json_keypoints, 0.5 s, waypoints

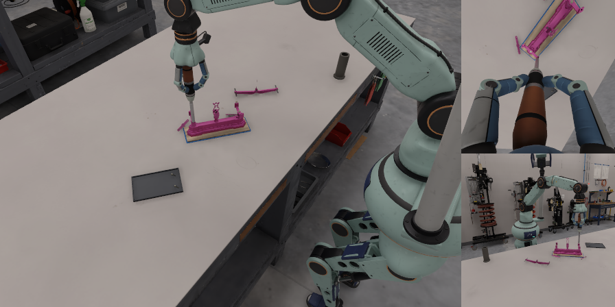R 600 179 227, 1 2 -100, -90 44 0, 22, tips 0 -25 145, 15 7 144, -14 7 144. Base. Camera -13 787 836, 42 -55 -73, -80 -60 -1
{"arm": {"points": [598.5, 176.9, 346.5, 619.0, 170.1, 226.6, 581.1, 188.8, 226.4], "thumb": [0.0, -25.1, 145.1], "index": [14.7, 7.0, 143.7], "middle": [-14.4, 6.7, 143.7]}, "base": [0.0, 0.0, 0.000]}

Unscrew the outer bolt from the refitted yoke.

{"arm": {"points": [599.4, 180.1, 353.7, 608.7, 169.0, 233.8, 596.0, 193.1, 233.7], "thumb": [-1.0, 4.9, 128.0], "index": [-2.3, -7.9, 130.7], "middle": [10.6, -18.2, 119.6]}}
